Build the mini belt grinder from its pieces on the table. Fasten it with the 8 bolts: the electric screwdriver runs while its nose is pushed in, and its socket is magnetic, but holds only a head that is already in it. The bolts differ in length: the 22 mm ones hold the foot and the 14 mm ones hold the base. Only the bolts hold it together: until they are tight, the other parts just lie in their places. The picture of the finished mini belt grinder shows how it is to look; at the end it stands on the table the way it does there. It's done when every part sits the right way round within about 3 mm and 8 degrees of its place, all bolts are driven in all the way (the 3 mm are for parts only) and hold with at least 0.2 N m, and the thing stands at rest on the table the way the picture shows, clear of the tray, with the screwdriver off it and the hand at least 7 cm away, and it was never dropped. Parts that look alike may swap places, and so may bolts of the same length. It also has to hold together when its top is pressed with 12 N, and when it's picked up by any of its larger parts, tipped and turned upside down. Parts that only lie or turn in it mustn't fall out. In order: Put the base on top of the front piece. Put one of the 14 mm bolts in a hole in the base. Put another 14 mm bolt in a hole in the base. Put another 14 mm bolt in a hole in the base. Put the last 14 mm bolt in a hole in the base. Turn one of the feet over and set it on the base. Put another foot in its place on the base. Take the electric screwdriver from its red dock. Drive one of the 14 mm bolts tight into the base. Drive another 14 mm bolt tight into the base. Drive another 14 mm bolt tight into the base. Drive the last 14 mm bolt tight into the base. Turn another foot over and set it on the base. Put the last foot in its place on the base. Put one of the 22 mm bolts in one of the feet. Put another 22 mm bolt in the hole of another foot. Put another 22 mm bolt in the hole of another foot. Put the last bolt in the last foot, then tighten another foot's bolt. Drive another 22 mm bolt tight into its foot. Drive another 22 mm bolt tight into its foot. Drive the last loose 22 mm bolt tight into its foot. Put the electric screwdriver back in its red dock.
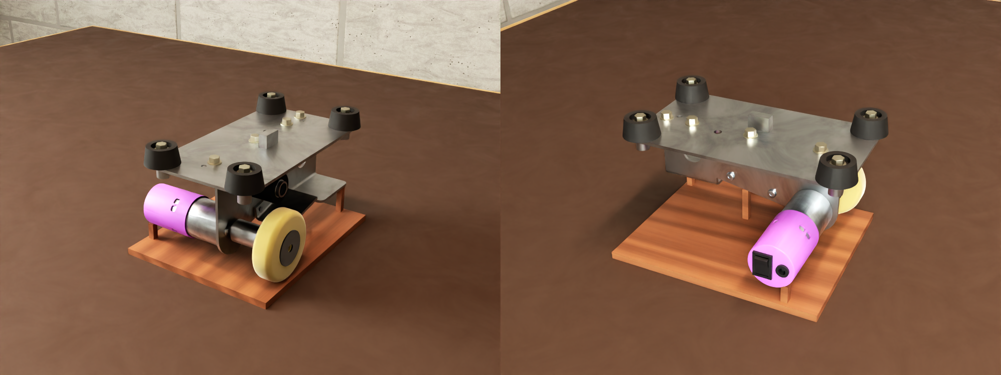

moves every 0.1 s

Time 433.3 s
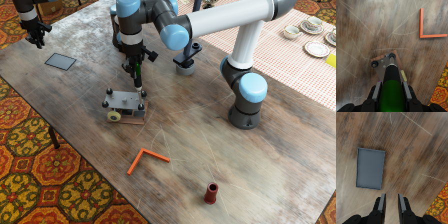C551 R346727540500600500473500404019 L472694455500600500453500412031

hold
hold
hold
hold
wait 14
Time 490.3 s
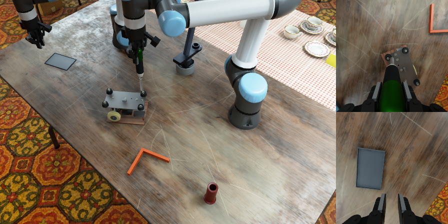C551 R346727540500600500473500404019 L474690471499600500453500412031

L501509511
L500509505
L500506501
hold
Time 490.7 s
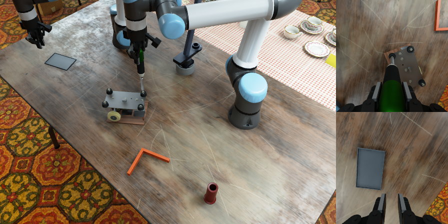C551 R346727540500600500473500404019 L474694474499600501453500412031

hold
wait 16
L500500500
L500502500
L500504500
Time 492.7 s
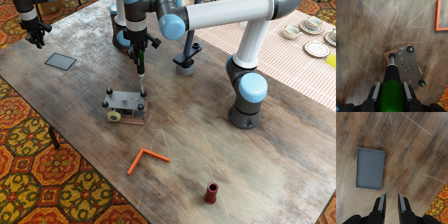C551 R346727540500600500473500404019 L474694474499600501453500412031

L500504500
L500504500
L500503500
L500503500
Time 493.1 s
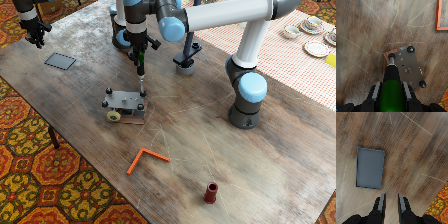C551 R346727540500600500473500404019 L474697474499600501453500412031

L501503500
L501505500
L501506500
L501506500
